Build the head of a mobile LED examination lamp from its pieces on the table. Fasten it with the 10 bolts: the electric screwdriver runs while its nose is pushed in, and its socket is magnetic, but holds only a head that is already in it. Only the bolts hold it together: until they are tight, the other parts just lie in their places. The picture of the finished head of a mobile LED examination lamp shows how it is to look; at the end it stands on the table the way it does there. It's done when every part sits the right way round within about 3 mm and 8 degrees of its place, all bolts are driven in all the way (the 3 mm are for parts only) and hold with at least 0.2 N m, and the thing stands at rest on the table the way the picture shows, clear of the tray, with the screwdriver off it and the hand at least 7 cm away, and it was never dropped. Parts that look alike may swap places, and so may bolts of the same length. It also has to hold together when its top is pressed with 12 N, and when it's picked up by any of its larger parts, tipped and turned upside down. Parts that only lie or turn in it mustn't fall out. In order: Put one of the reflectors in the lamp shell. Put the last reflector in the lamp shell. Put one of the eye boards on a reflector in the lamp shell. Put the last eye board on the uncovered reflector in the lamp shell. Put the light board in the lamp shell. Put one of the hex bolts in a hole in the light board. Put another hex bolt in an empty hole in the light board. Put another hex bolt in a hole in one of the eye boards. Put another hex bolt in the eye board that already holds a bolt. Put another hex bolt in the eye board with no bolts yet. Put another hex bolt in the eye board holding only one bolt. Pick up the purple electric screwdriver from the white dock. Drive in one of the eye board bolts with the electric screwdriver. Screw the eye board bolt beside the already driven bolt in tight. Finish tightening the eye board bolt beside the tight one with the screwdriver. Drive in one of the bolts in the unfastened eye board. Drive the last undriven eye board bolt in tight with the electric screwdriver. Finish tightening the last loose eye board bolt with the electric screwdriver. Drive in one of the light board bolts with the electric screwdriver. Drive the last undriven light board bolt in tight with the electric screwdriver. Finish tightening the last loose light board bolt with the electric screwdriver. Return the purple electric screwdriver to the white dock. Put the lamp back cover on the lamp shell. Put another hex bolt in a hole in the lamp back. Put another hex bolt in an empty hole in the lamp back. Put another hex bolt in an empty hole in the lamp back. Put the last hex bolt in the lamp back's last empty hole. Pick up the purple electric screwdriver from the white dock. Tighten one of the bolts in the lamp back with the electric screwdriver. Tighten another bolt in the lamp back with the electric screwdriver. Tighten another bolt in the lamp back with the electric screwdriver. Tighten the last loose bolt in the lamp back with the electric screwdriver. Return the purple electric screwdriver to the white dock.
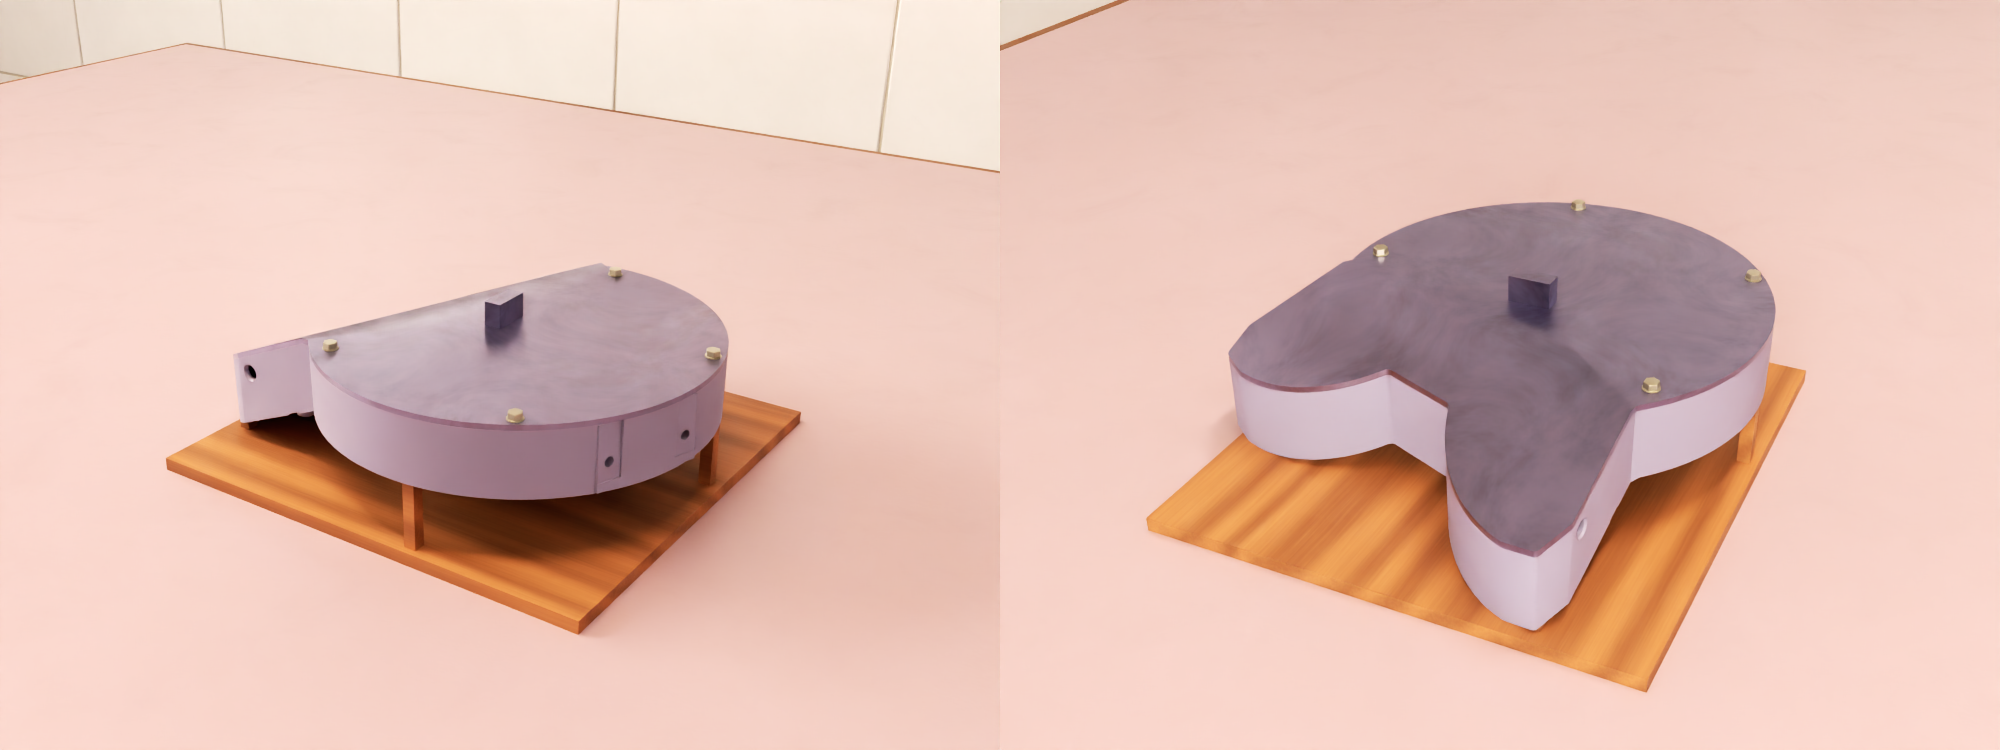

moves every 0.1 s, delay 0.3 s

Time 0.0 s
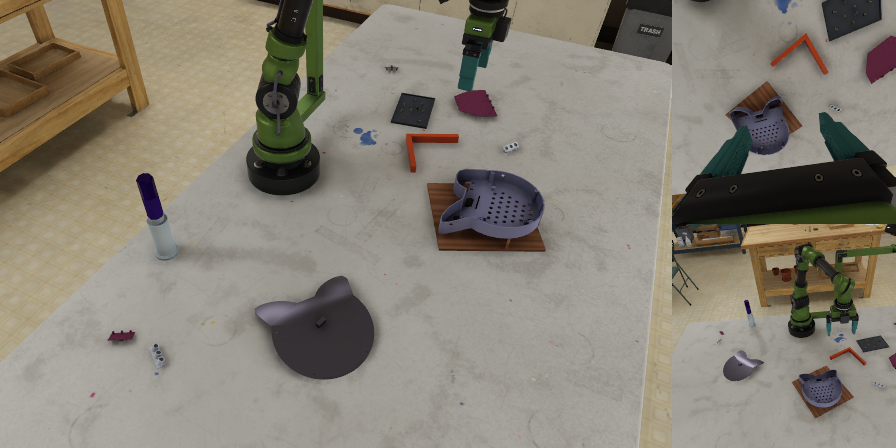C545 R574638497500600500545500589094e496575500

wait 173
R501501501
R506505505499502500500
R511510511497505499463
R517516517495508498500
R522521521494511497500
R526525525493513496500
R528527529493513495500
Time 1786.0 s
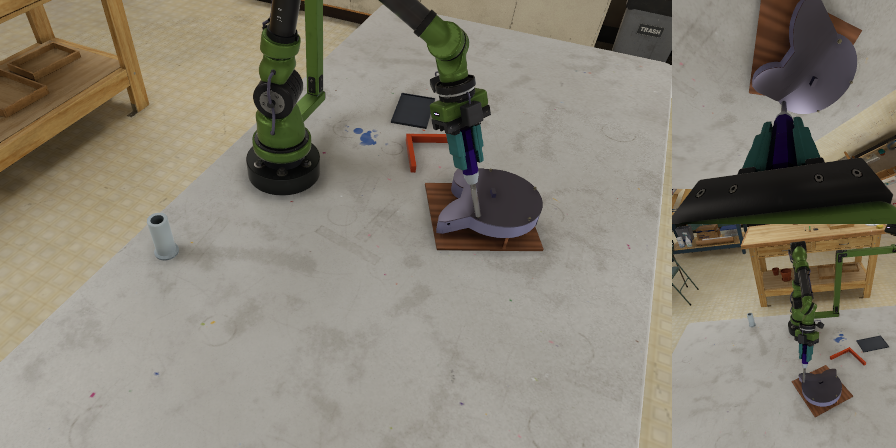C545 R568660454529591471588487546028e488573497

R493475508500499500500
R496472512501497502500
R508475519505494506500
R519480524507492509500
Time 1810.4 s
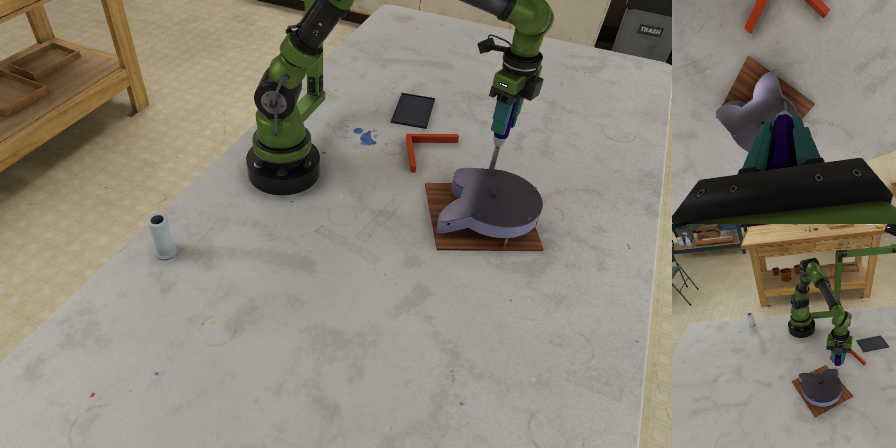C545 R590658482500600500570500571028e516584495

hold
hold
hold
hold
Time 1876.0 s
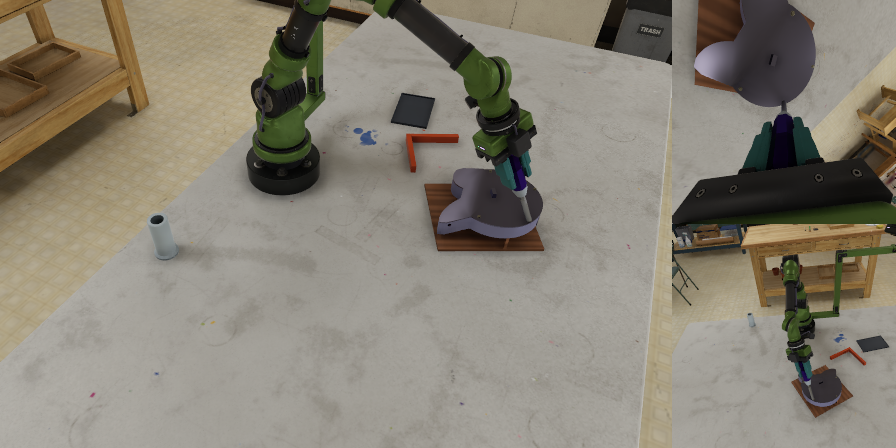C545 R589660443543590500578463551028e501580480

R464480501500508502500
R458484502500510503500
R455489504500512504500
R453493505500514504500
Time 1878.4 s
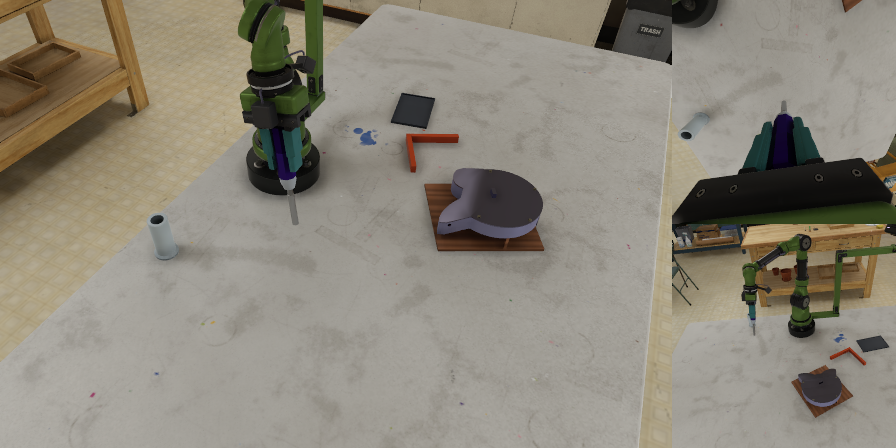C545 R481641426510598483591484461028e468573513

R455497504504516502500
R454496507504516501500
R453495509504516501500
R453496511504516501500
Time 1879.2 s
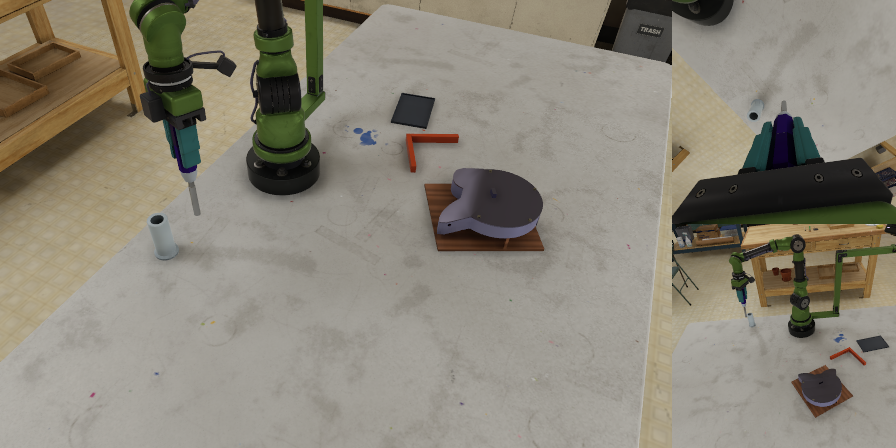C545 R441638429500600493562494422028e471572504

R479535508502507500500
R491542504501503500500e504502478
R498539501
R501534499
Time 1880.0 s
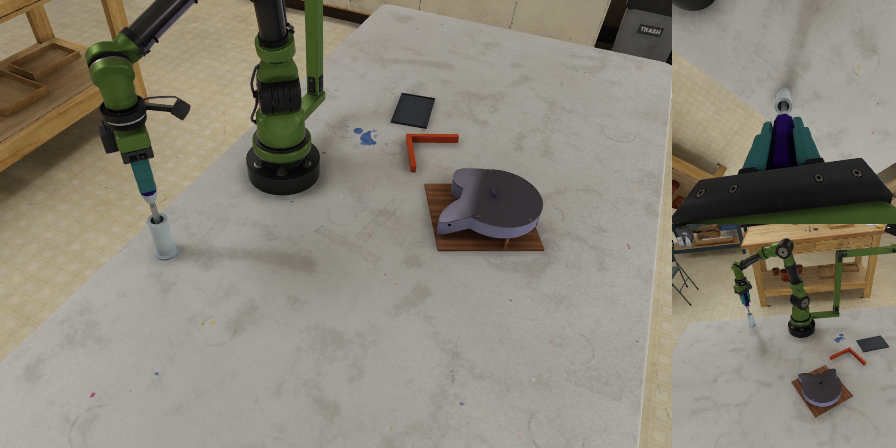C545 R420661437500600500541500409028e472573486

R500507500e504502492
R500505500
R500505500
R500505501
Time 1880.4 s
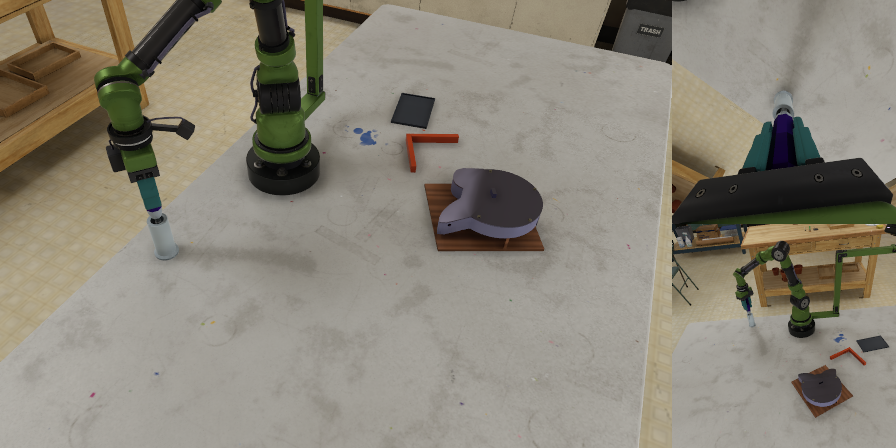C545 R420669437500600500541500409028e473575481

R500504501
R500504500
R499504500
R499503500
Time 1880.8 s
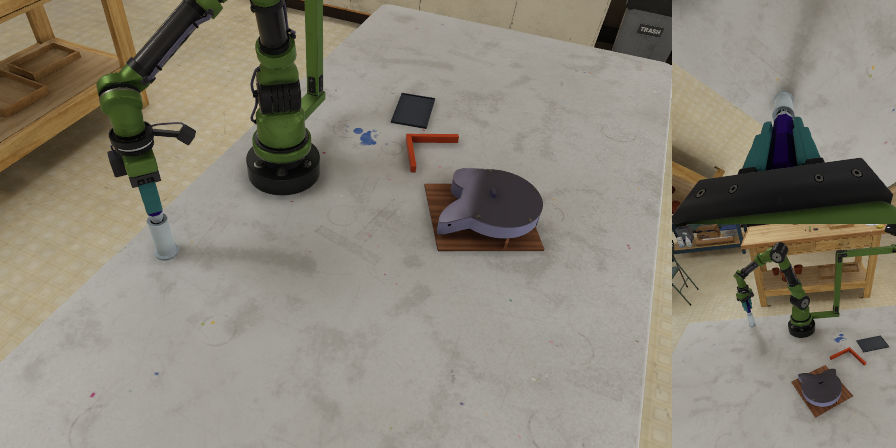C545 R420672437500600500541500409028e474575478

hold
R500500500
hold
hold
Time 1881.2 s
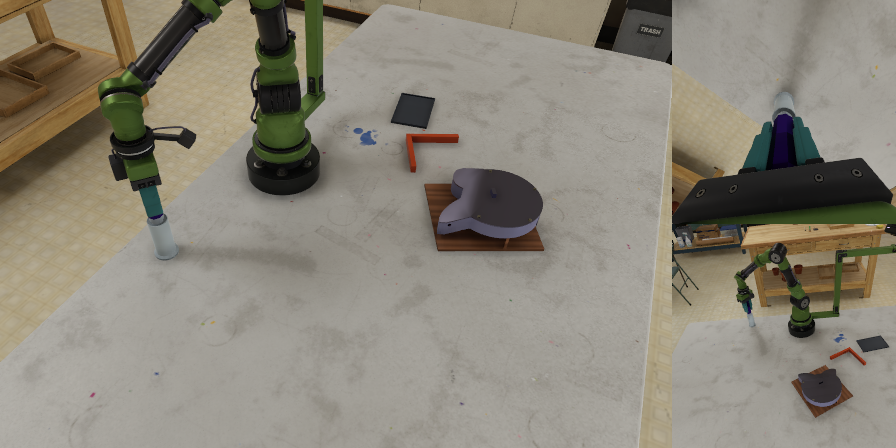C545 R420674437500600500541500409028e474576477

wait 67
R500500500500500500528
hold
hold
hold
hold
hold
R500499500
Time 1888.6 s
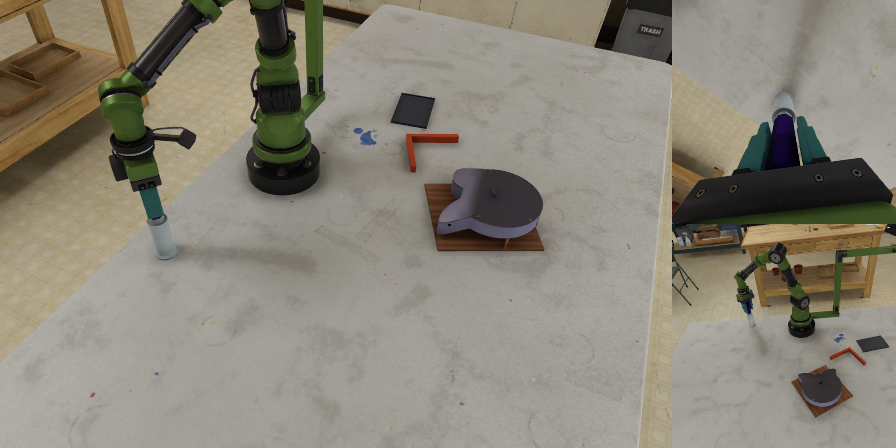C545 R420674437500600500541500409043e474576477

R500494500
R499487500
R499481500
R501478499
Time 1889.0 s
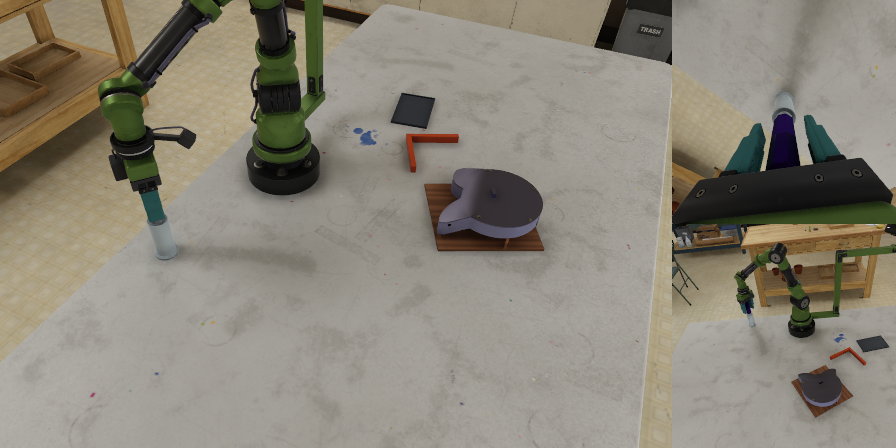C545 R420673437500600500541500409056e474576477

R501477499
R500478500
R499481500
R500486500
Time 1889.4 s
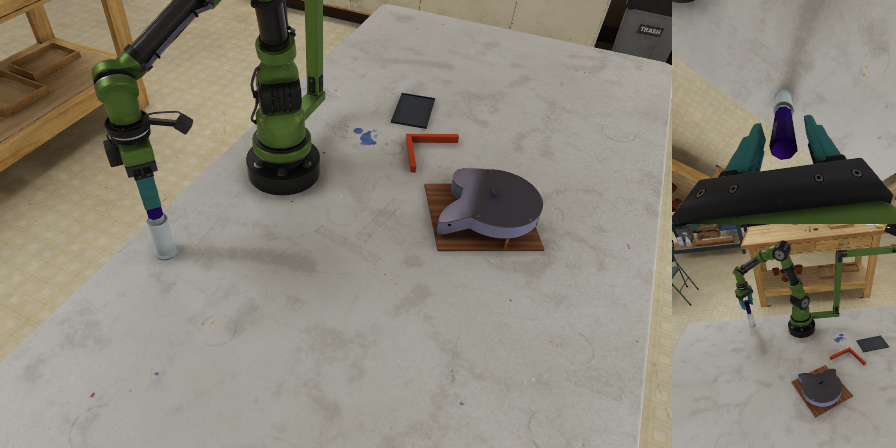C545 R420665437500600500541500409056e474574482

R500493501
R500498501
hold
hold
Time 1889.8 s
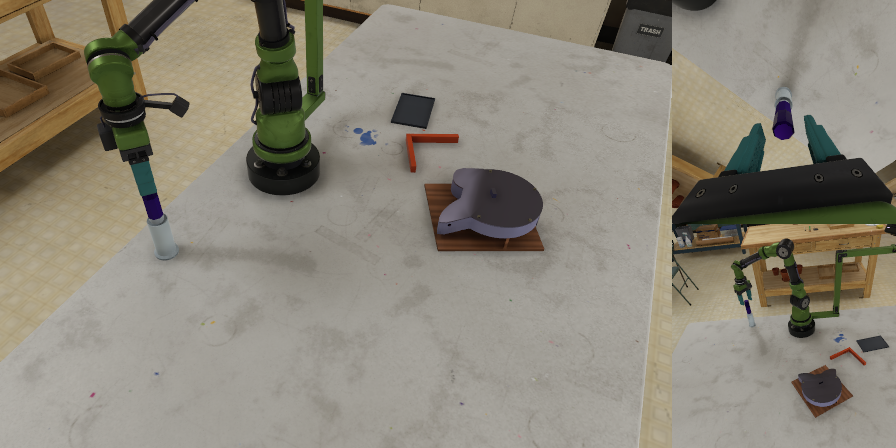C545 R420657437500600499541500409056e473573487

hold
hold
hold
hold
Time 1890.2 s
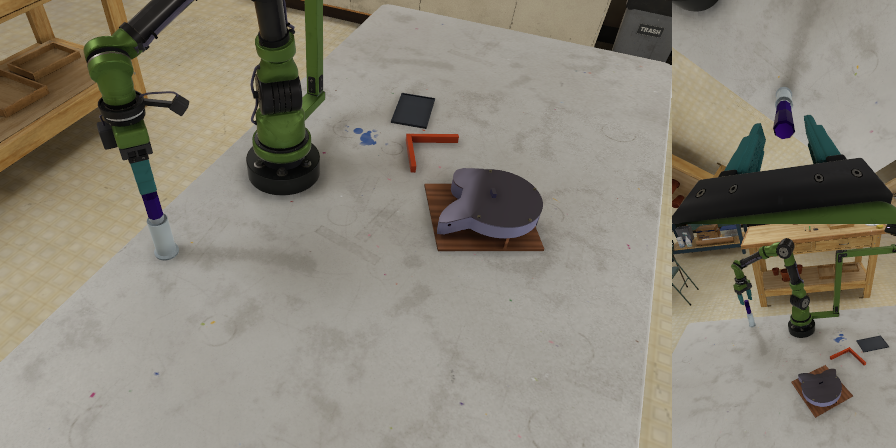C545 R420657437500600500541500409056e473573488

hold
hold
hold
hold
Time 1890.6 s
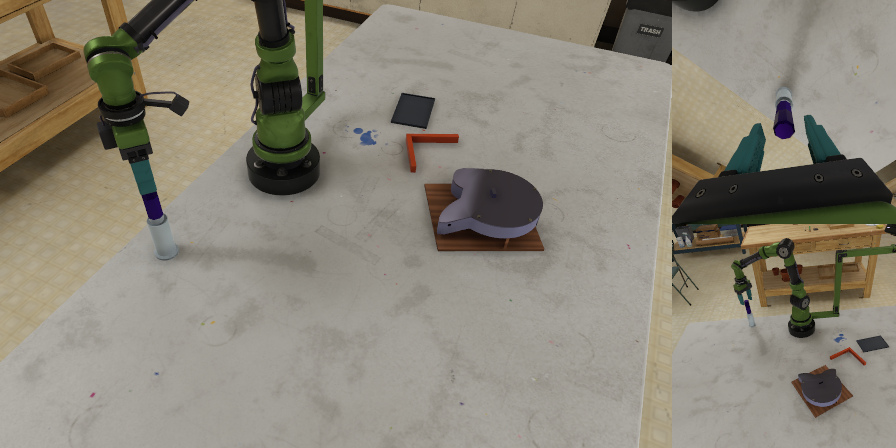C545 R420657437500600500541500409056e473573488

done
